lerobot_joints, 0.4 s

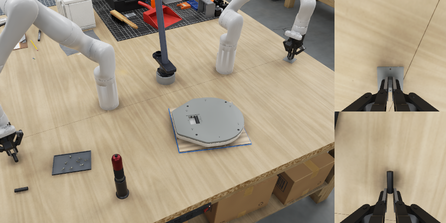R joints -60 43 20 102 -22 39 100, 202 -776 799, 0 0 -100, 15 -99 0, 12. L joints -97 42 -26 114 33 32 117, 139 724 790, 0 -1 -100, -94 -35 1, 7. Camera 1199 -571 1741, -67 32 -67, 44 90 0
{"right_j1.pos": -59.9, "right_j2.pos": 42.6, "right_j3.pos": 19.5, "right_j4.pos": 102.2, "right_j5.pos": -21.5, "right_j6.pos": 38.7, "right_j7.pos": 100.3, "right_grip.pos": 14, "left_j1.pos": -96.9, "left_j2.pos": 41.6, "left_j3.pos": -26.3, "left_j4.pos": 113.8, "left_j5.pos": 33.3, "left_j6.pos": 32.5, "left_j7.pos": 117.0, "left_grip.pos": 8}

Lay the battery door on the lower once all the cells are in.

{"right_j1.pos": -51.5, "right_j2.pos": 34.6, "right_j3.pos": 24.2, "right_j4.pos": 109.2, "right_j5.pos": -19.6, "right_j6.pos": 40.7, "right_j7.pos": 93.9, "right_grip.pos": 9, "left_j1.pos": -96.9, "left_j2.pos": 41.6, "left_j3.pos": -26.3, "left_j4.pos": 113.8, "left_j5.pos": 33.3, "left_j6.pos": 32.5, "left_j7.pos": 117.0, "left_grip.pos": 0}
